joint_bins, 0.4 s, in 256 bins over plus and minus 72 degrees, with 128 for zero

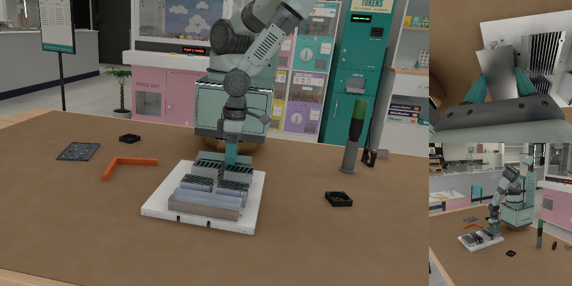R joints -49 56 -38 141 108 33 1, 276 37 55, 0 1 -100, 100 6 0, 59. Camera 1210 152 428, -93 -17 -33, -20 98 7

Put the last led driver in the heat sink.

129 131 129 126 129 128 129 134
